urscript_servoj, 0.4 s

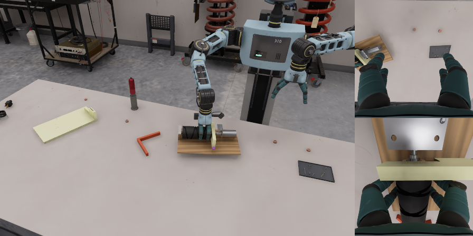R joints 90 28 -113 59 102 -70 10, 594 -225 77, 0 0 -100, 94 33 0, 55, tips 18 -35 130, 19 36 131, -19 36 131, -19 -37 131. L joints 123 30 -112 87 118 -88 -39, 506 126 321, 0 0 -100, 0 100 0, 112, tips 19 66 131, 19 -66 131, -19 -66 131, -19 66 131. Torso joints 687. Base. Camera 1611 10 929, -76 -28 -59, -35 94 0
servoj([1.5627, 0.4868, -1.9775, 1.0335, 1.7833, -1.2131, 0.1763]) # right
rq_move(129) # right
set_thumb([0.018, -0.035, 0.130]) # right
set_index([0.019, 0.036, 0.131]) # right
set_middle([-0.019, 0.036, 0.131]) # right
set_ring([-0.019, -0.037, 0.131]) # right
servoj([2.1395, 0.5191, -1.9474, 1.5119, 2.0554, -1.5324, -0.6805]) # left
rq_move(0) # left
set_thumb([0.019, 0.066, 0.131]) # left
set_index([0.019, -0.066, 0.131]) # left
set_middle([-0.019, -0.066, 0.131]) # left
set_ring([-0.019, 0.066, 0.131]) # left
set_torso([0.687])
set_base([0.000, 0.000, 0.0000])

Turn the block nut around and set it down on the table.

servoj([1.5771, 0.5005, -1.9828, 1.0609, 1.7828, -1.2082, 0.1882]) # right
rq_move(163) # right
set_thumb([0.018, -0.014, 0.126]) # right
set_index([0.019, 0.001, 0.120]) # right
set_middle([-0.019, 0.000, 0.120]) # right
set_ring([-0.019, 0.000, 0.120]) # right
servoj([2.1392, 0.5264, -1.9477, 1.5250, 2.0518, -1.5285, -0.6752]) # left
set_torso([0.688])
